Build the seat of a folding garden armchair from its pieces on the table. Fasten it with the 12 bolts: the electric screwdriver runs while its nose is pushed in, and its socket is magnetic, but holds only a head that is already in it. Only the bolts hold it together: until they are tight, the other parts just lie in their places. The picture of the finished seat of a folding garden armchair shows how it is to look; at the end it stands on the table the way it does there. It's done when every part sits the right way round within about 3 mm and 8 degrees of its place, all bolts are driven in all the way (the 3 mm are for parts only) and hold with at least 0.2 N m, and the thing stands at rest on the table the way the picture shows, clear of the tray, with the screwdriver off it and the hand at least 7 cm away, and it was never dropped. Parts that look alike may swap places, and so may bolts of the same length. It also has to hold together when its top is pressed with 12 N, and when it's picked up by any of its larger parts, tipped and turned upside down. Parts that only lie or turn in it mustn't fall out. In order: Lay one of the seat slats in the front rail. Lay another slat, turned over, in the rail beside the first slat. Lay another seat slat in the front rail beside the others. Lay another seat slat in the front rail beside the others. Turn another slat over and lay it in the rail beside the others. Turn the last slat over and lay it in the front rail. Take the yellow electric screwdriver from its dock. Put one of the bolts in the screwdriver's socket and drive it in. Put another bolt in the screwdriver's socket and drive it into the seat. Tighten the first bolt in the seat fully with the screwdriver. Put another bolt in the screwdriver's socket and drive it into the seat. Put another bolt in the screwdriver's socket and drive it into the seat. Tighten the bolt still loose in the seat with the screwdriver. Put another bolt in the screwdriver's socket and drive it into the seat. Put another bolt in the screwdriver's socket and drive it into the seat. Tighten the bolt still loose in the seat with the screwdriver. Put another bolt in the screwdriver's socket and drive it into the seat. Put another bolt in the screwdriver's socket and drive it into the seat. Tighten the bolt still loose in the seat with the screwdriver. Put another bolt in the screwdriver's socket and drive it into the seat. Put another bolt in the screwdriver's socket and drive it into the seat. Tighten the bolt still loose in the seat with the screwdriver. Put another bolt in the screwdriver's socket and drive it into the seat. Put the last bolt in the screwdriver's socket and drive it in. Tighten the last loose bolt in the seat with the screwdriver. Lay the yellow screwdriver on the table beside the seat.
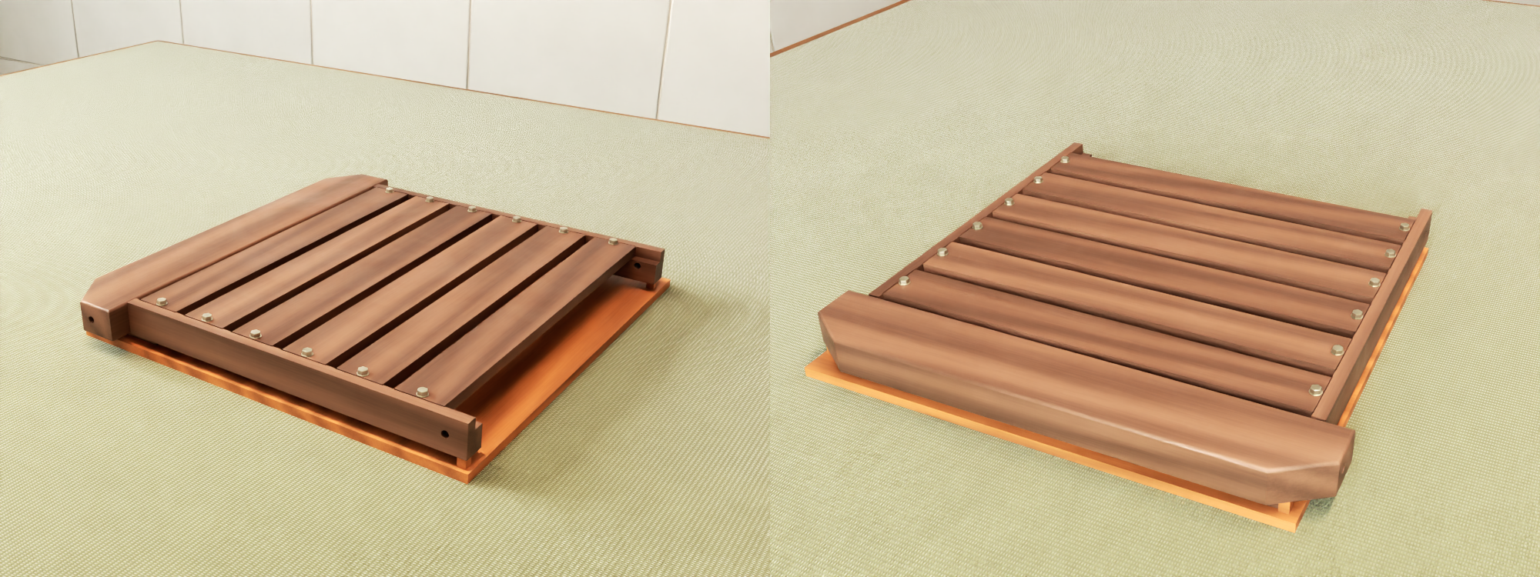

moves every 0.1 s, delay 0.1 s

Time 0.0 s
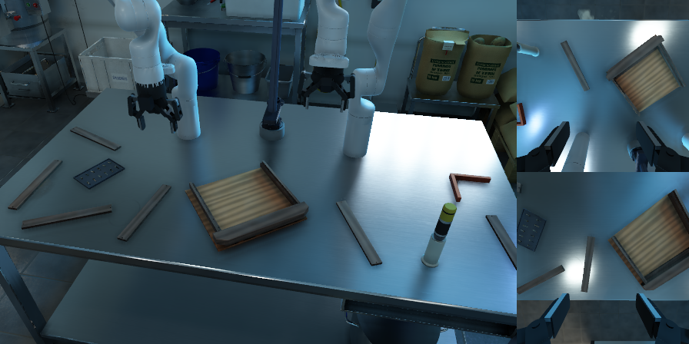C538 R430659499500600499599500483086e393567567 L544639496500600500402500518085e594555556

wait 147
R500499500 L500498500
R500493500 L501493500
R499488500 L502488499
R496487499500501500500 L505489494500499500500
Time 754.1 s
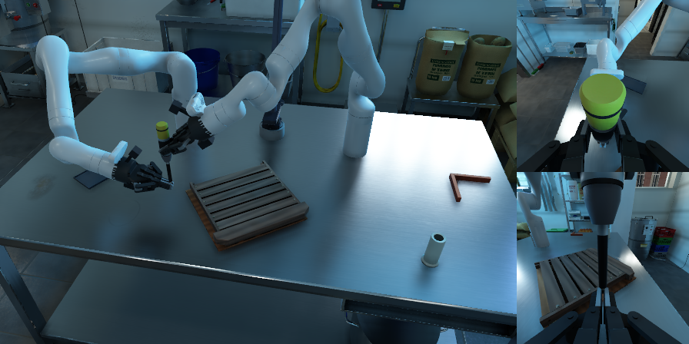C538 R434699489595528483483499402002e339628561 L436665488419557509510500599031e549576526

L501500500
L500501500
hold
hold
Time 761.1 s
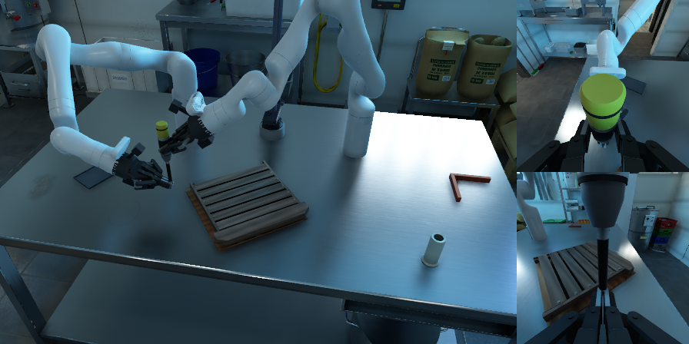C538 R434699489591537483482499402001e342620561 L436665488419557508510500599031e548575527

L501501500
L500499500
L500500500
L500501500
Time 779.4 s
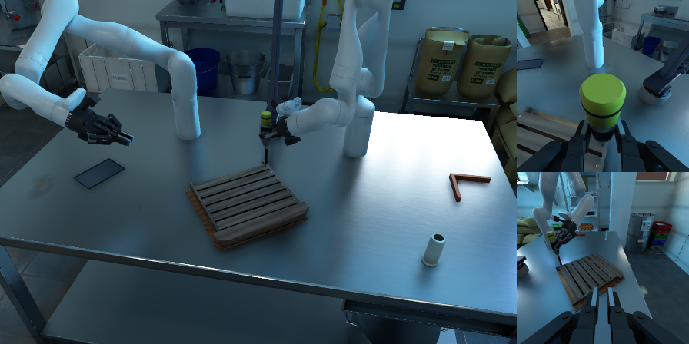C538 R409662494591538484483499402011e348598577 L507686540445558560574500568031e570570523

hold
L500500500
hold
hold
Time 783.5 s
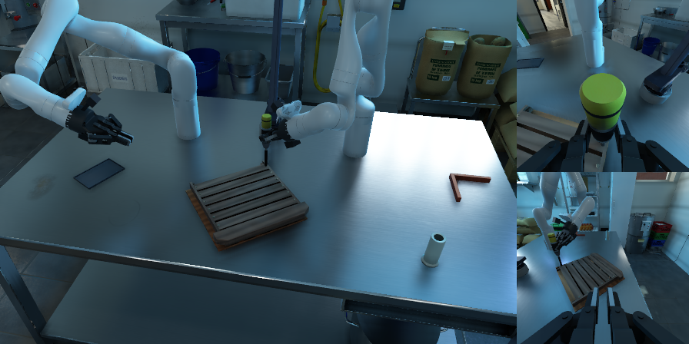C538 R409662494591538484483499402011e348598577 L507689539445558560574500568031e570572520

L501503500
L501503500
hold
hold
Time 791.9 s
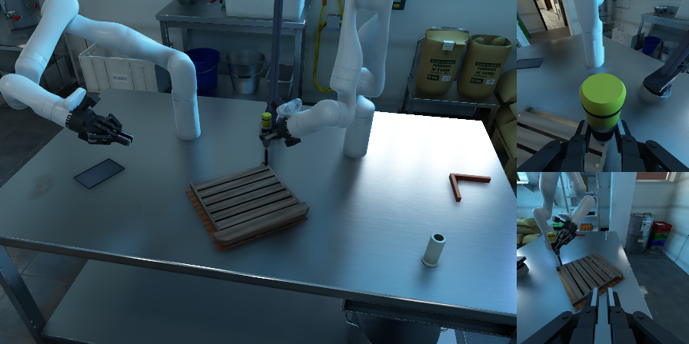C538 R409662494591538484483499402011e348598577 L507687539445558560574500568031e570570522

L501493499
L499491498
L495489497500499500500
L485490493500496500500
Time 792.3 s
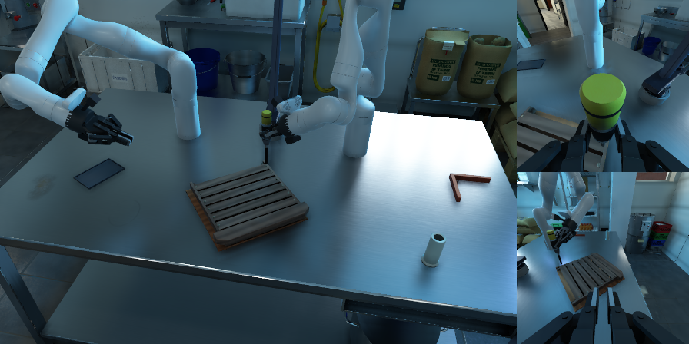C538 R409662494591538484483499402011e348598577 L506684539445559559573500568031e571569525

L474495487500492501500
L464498482500489501500
L458499479500485500500
L454498478500482500500
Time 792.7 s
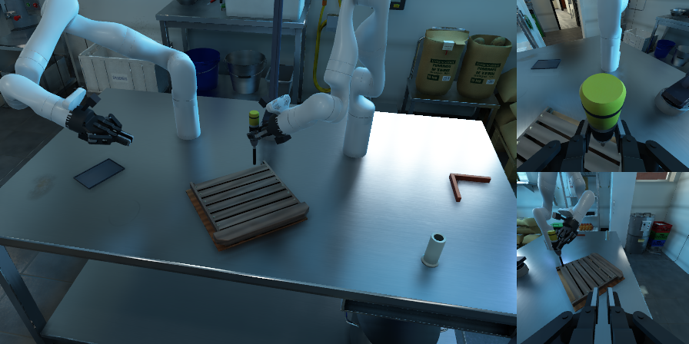C538 R409662494591538484483499402011e348598577 L492682532436558550562500578031e568569525

L453498476500481500500
L452499476500480500500
L453500477500480501500
L453501478499481501500
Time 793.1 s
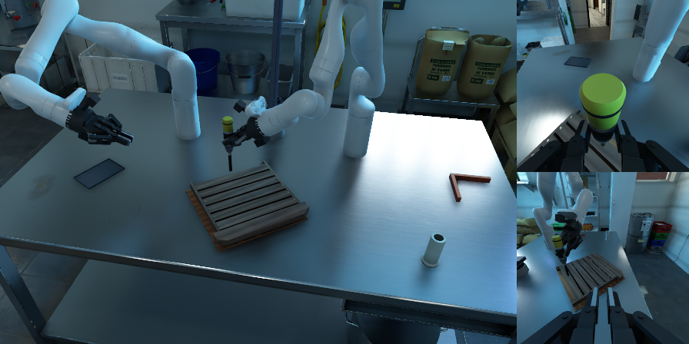C538 R409662494591538484483499402011e348598577 L472682522425558532539499592031e562570527

L453501477499481500500
L457500479500483500500
L465501481500486500500
L474504485499490500500
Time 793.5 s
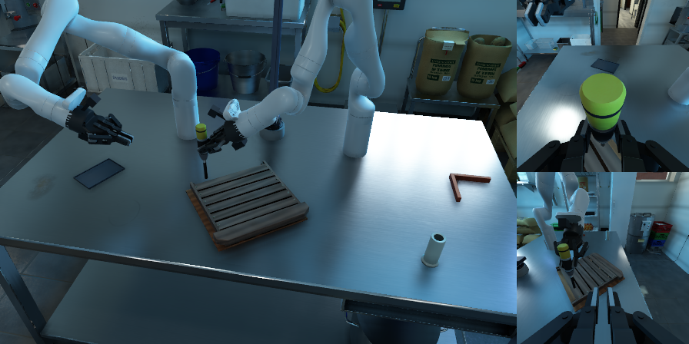C538 R409662494591538484483499402011e348598577 L454683513420558514516499599031e555572528

L482508492499494500500
L491509496500496501500
L497507498500498501500
L500504499
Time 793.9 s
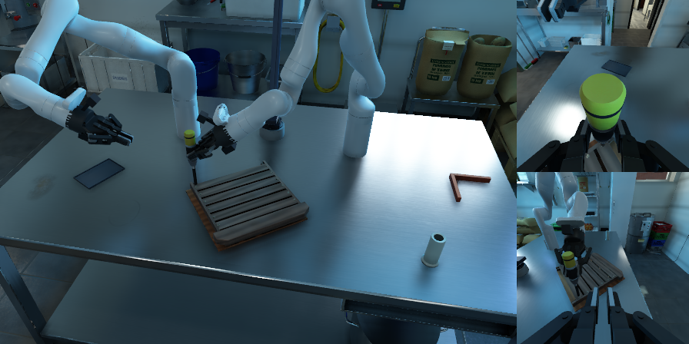C538 R409662494591538484483499402011e348598577 L449687511419558508510500600031e551575527

hold
hold
hold
hold
L500499500
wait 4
L501500500
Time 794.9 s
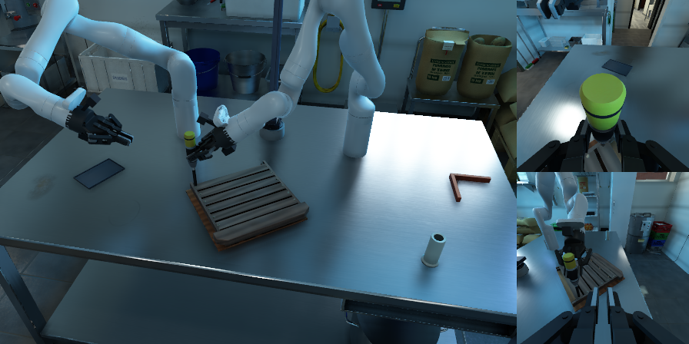C538 R409662494591538484483499402011e348598577 L449687511419558508510500599031e551575527

hold
L501501499
hold
L501501500
hold
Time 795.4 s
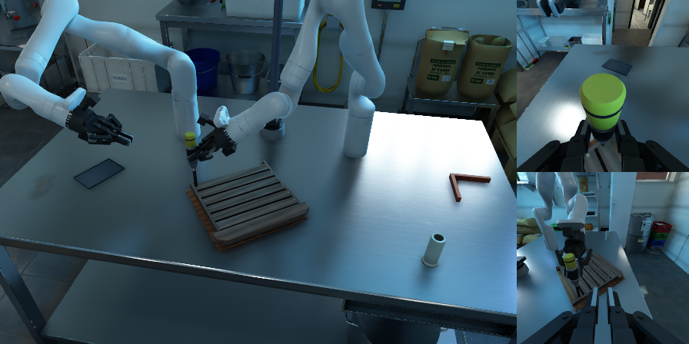C538 R409662494591538484483499402011e348598577 L450688511419558508510500599031e550575526

L501501500
L501501500
L501503500
L502505500
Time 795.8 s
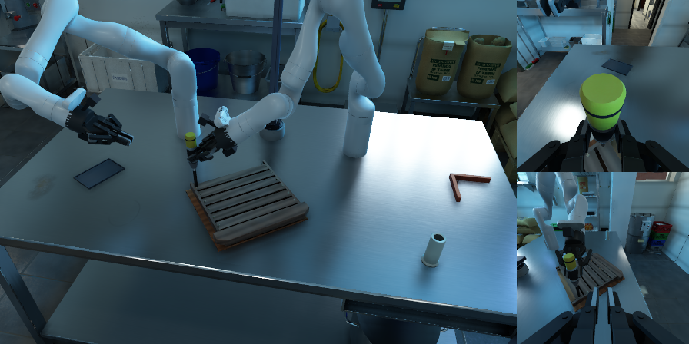C538 R409662494591538484483499402011e348598577 L450688511419558508510500599031e550575526

L502506500
L502508500
L502508500
L502508500
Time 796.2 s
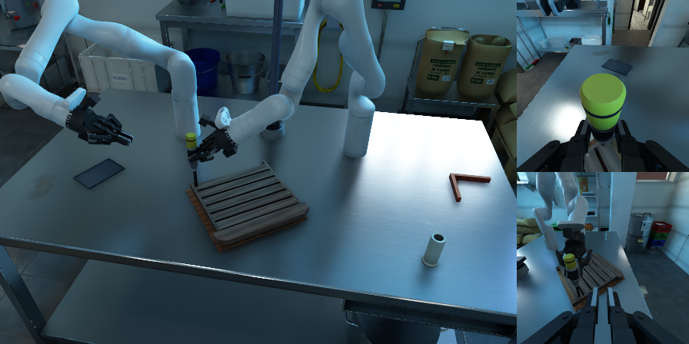C538 R409662494591538484483499402011e348598577 L450689511418557508510500599031e550576526

hold
hold
L502506500
L502507500
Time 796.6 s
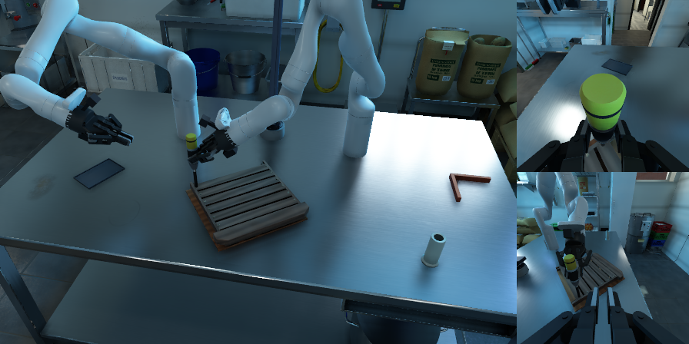C538 R409662494591538484483499402011e348598577 L450689511418557508510500599031e550576525

L502508500
hold
hold
hold
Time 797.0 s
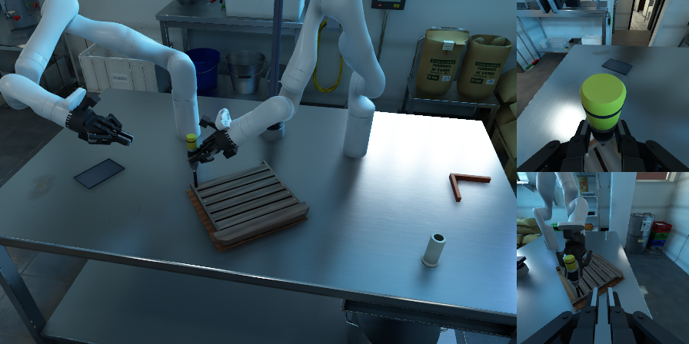C538 R409662494591538484483499402011e348598577 L450689511418557508510500599031e550576525

hold
L502507500
hold
hold
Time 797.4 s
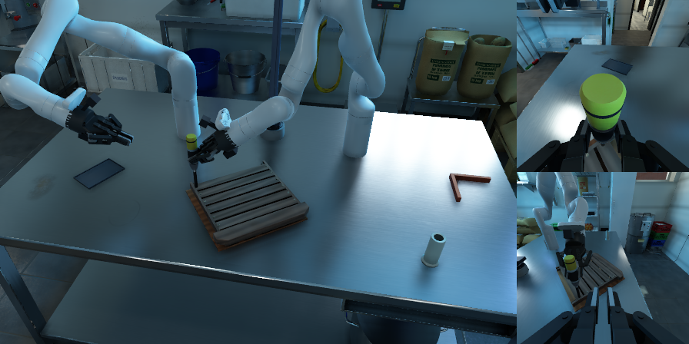C538 R409662494591538484483499402011e348598577 L450689511418557508510500599031e550576525

hold
hold
L503507500
hold
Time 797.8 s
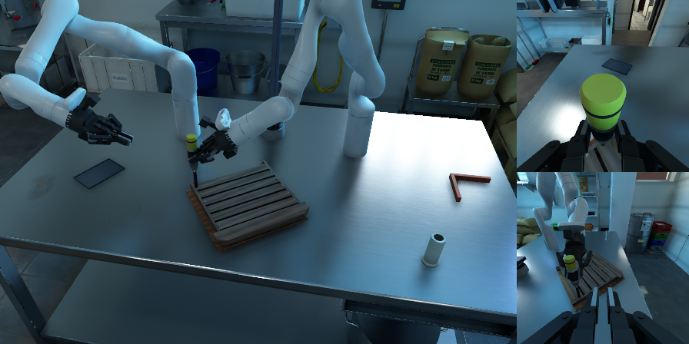C538 R409662494591538484483499402011e348598577 L450690511418557508510500599031e550576525

hold
hold
hold
hold
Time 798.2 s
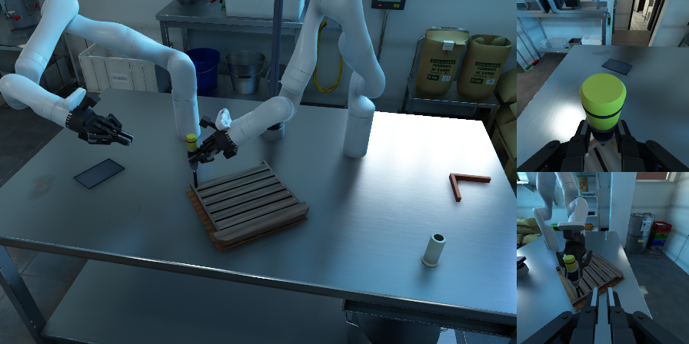C538 R409662494591538484483499402011e348598577 L450690511418557508510500599031e549576525

hold
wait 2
L502506500
L502503500
L501500500
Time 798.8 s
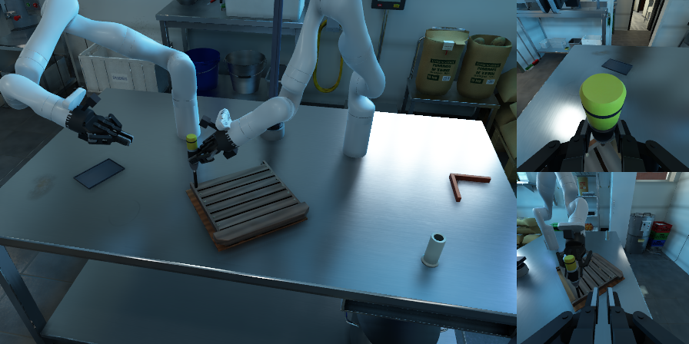C538 R409662494591538484483499402011e348598577 L450689511418557508510500599031e550576525

hold
hold
L502502500
hold
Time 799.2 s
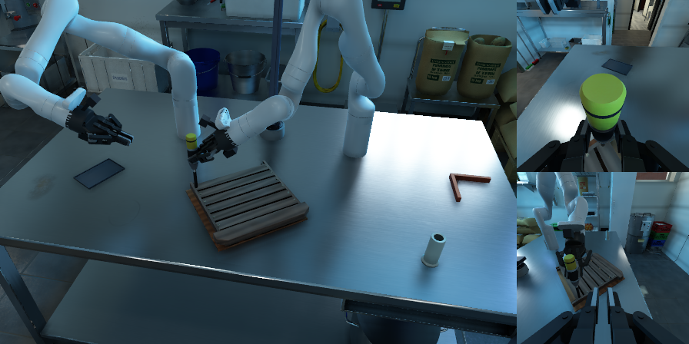C538 R409662494591538484483499402011e348598577 L450689511418557508510500599031e550576525

hold
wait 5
L501501500
L501500500
L500499501
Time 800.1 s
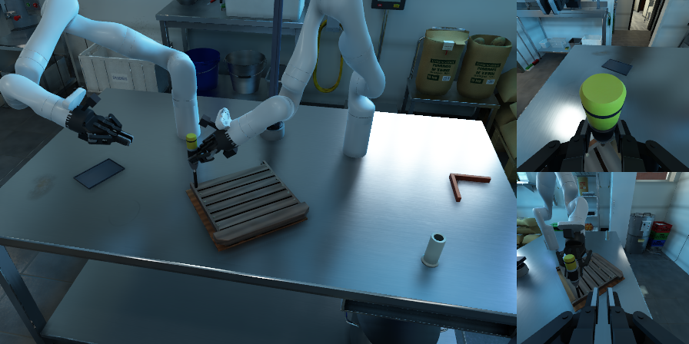C538 R409662494591538484483499402011e348598577 L450689511418557508510500599031e550576525

L500498501
L500497501
L500497500
L500496499
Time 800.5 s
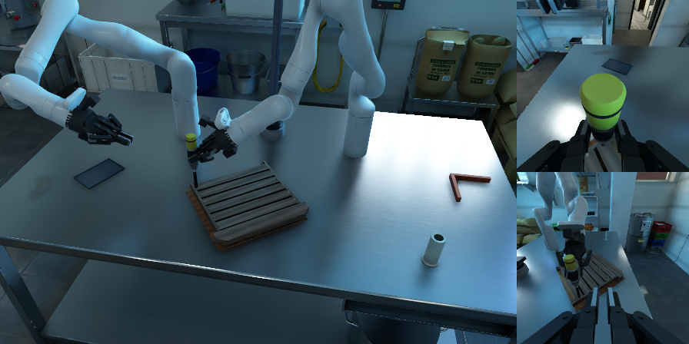C538 R409662494591538484483499402011e348598577 L450689511418557508510500600031e550576526

hold
L500495499
L499495500
hold
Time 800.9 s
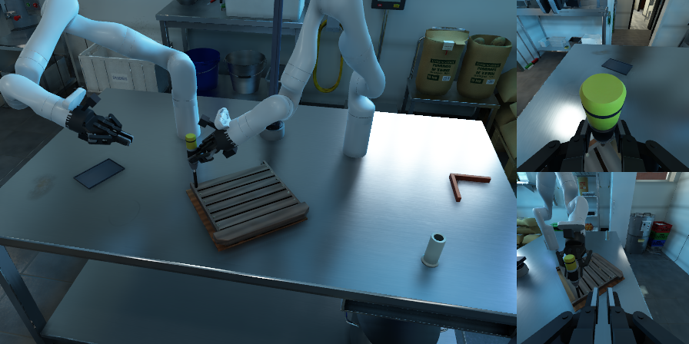C538 R409662494591538484483499402011e348598577 L450689511419558509510499600031e550576525

L500494501
hold
L501494500
L500497499
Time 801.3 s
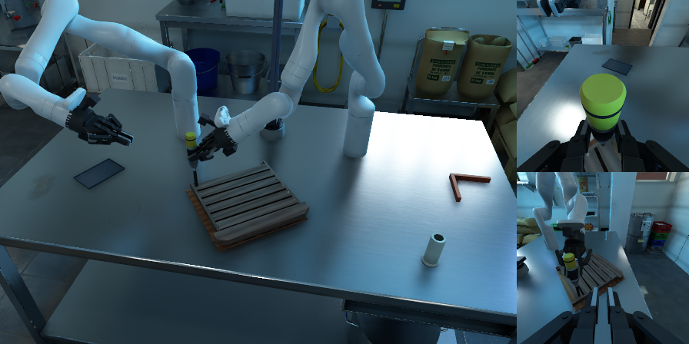C538 R409662494591538484483499402011e348598577 L450688511419558508510500599031e551575527

hold
hold
hold
hold
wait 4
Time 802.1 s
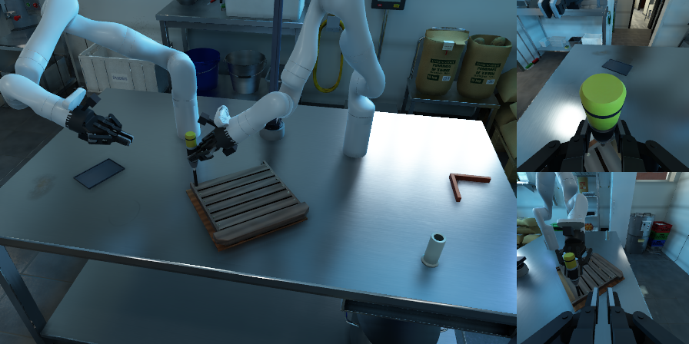C538 R409662494591538484483499402011e348598577 L450687511419558508510500599031e551575527

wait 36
L500498500
L500495500
L500492500
L500489500
L500487500
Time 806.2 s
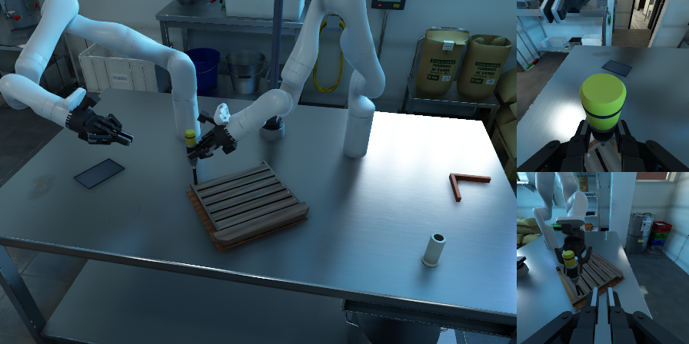C538 R409662494591538484483499402011e348598577 L450685511419558508510500599031e552573528

L502481500499500499500
L505476500499500497500
L510474501499500495500
L522481504499500492500e511481534
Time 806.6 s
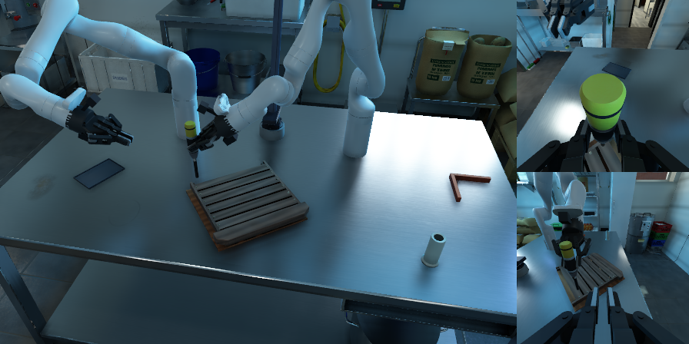C538 R409662494591538484483499402011e348598577 L452675511421561508510500600031e558567535

L534488507499500490500e507481542
L541496508499500488500e505484543
L545502506499500485500e503488540
L547508505499500483500e499492536
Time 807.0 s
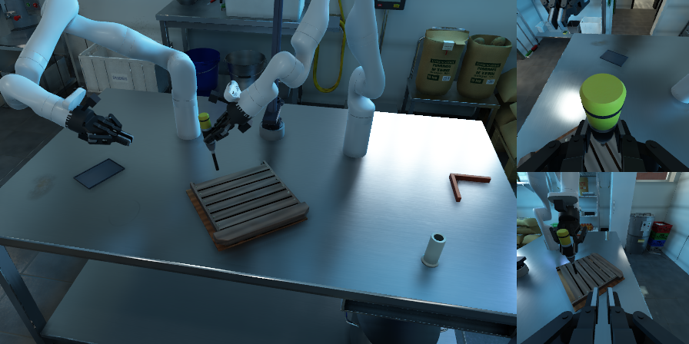C538 R409662494591538484483499402011e348598577 L468673514433574506510500600031e560561552

L546510505498500483500e497494532
L545512506498500483500
L545513507499500482500
L545513505498500481500
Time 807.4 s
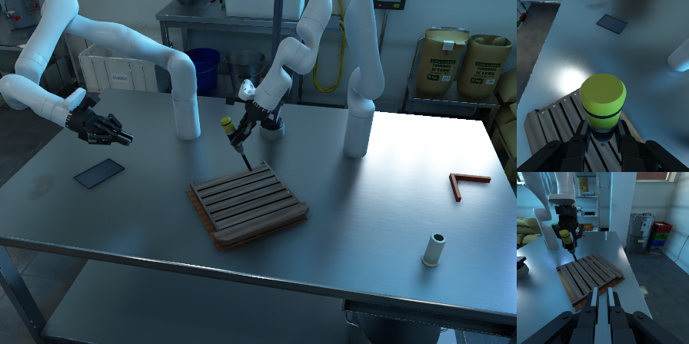C538 R409662494591538484483499402011e348598577 L487678516452588505509500600031e561558563

L546514504498501481500
L547514505498501481500
L547513506498500481500
L547512507498500481500
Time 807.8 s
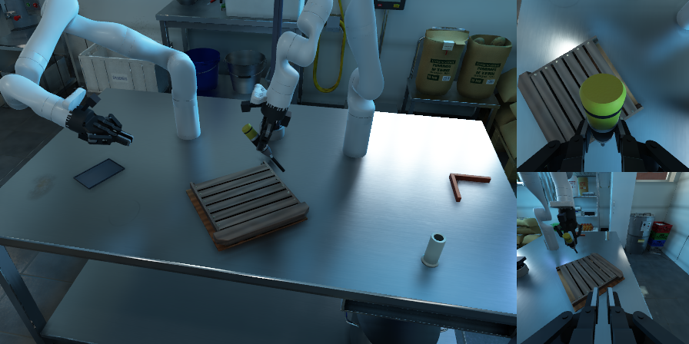C538 R409662494591538484483499402011e348598577 L507683519477597502510500600031e562557567

L546512507499500480500
L546513507499500480500e485504510
L547515508498501480500
L550516509498501481500
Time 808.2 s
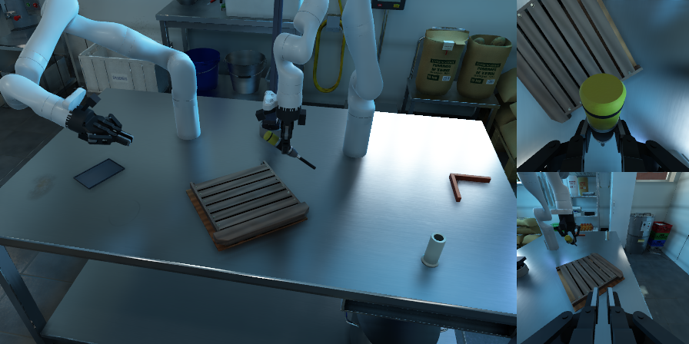C538 R409662494591538484483499402011e348598577 L526688521504600500510500600031e558558571

L550515509498500481500
L551515509498500481500
L550517509498500481500
L549521508499500481500
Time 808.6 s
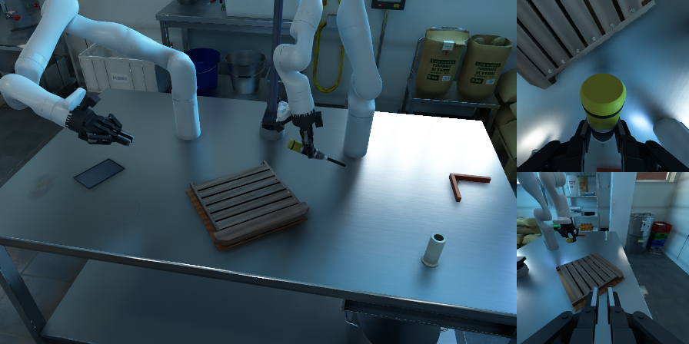C538 R409662494591538484483499402011e348598577 L547695525530595497509501600031e551561573

L547524507499500482500
L542530507499500483500
L531537507498500485500
L520540506499501487500
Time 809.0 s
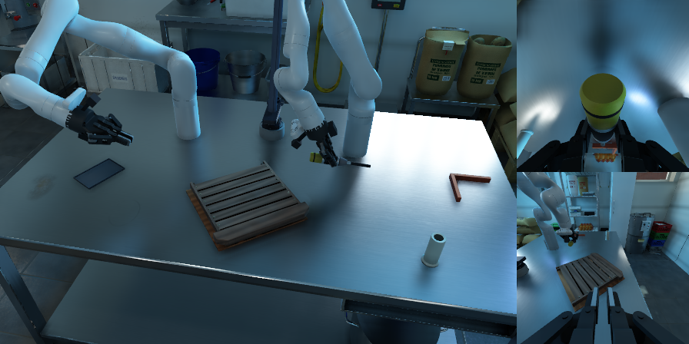C538 R409662494591538484483499402011e348598577 L564708527552585495509500600031e529573572

L510538503499501492500
L503532500
L501524500
L501516500
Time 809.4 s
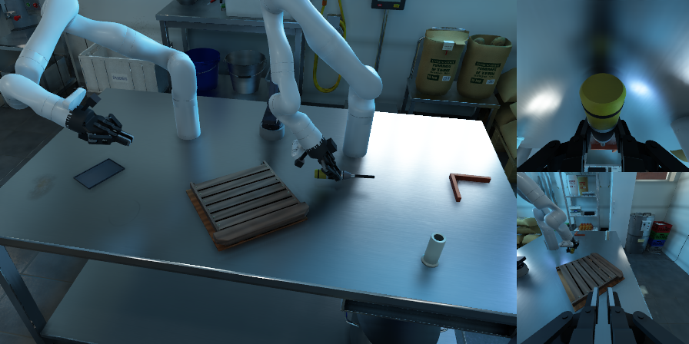C538 R409662494591539484483499402011e348598577 L567722528558581494510500599031e513588569

L500509500
L499505500
hold
hold
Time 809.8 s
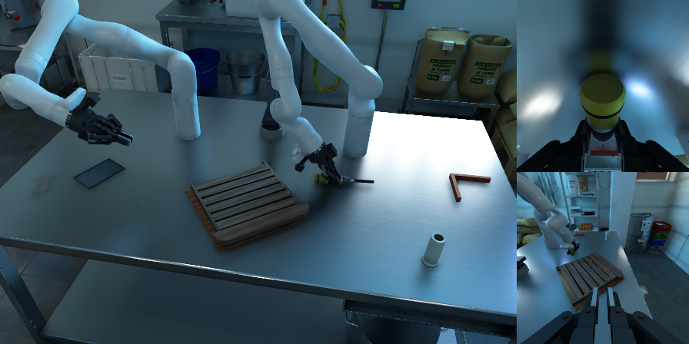C538 R409662494591538484483499402011e348598577 L567725528558582494510500600031e512590567

hold
hold
hold
hold
hold
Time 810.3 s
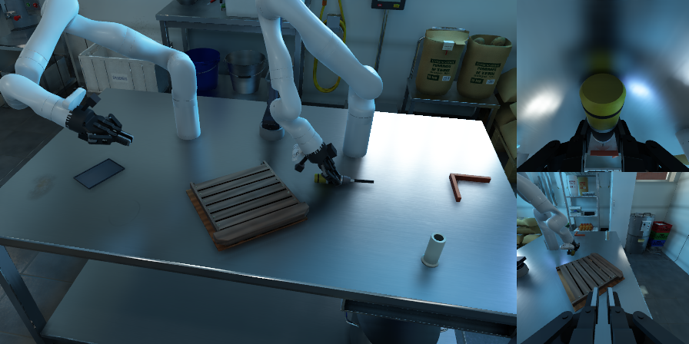C538 R409662494591538484483499402011e348598577 L567725528558581494510500600031e512590567

L499501500500500500515
L499501500500500500509
hold
L500501500
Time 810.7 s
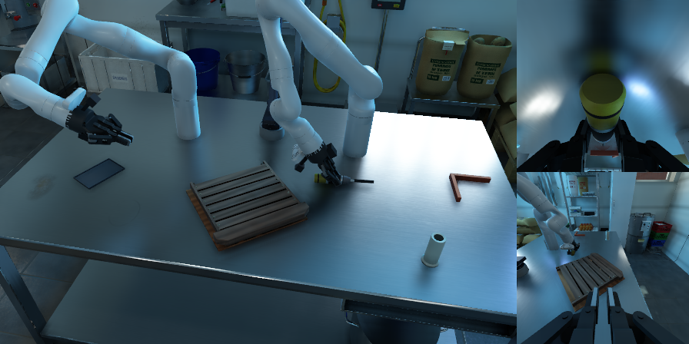C538 R409662494591538484483499402011e348598577 L566725528558582494510500600041e512590567

hold
hold
L500499499500500500508
L500498499
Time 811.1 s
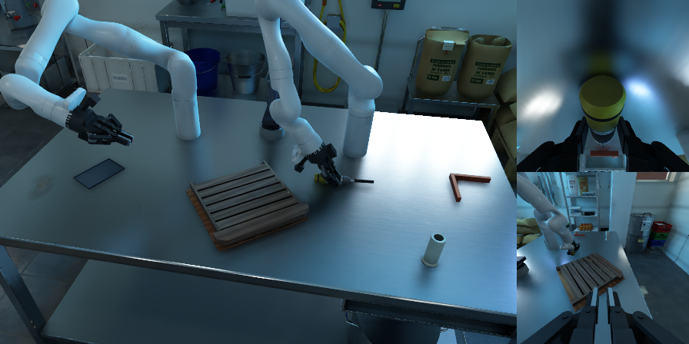C538 R409662494591538484483499402011e348598577 L567725528558581494510500600041e512590567

L499495499
L500490500
L499484500
L500476500
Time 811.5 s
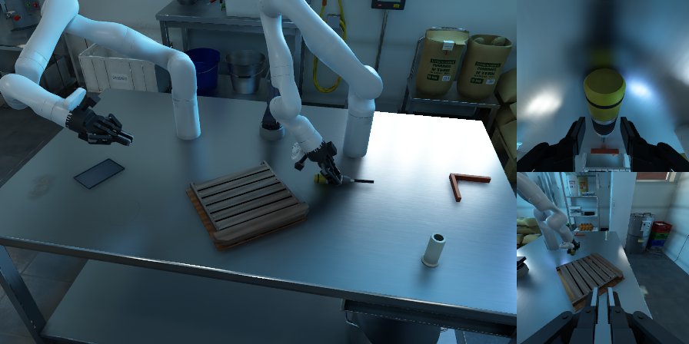C538 R409662494591538484483499402011e348598577 L566721528558582494510500600049e515586569

L499468499
L500461499
L500458500500500499500
L500459501
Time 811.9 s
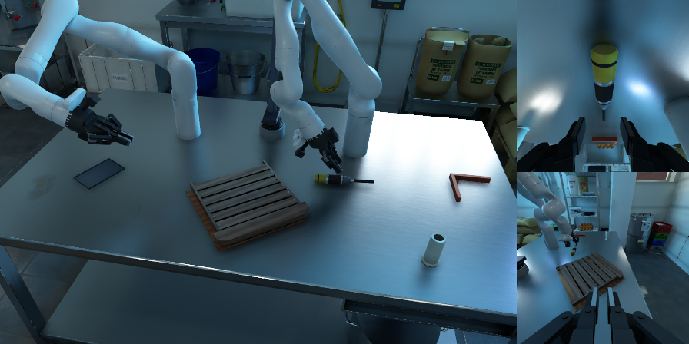C538 R409662494591538484483499402011e348598577 L566705527557582494510500600049e527574575

L500464501
L500470500
L500476499
L501482499
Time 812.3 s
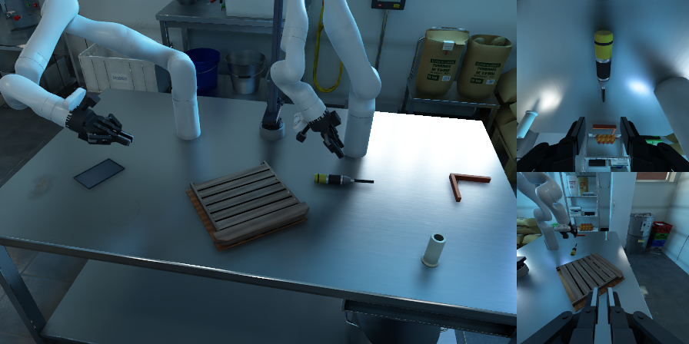C538 R409662494591538484483499402011e348598577 L566692528557582494510500600049e540566579

L501488499
L501493500
L501496500
hold
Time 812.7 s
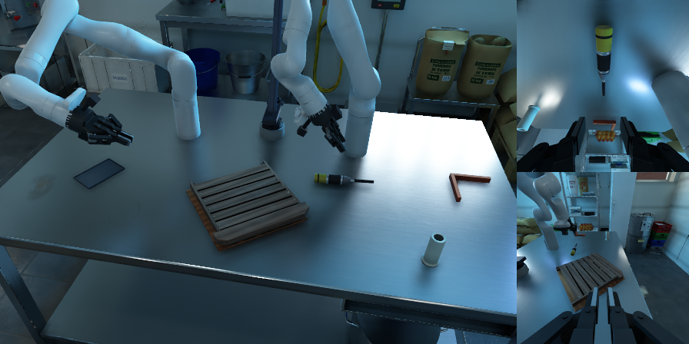C538 R409662494591538484483499402011e348598577 L567688527558581494510500600049e543565580

hold
hold
hold
hold
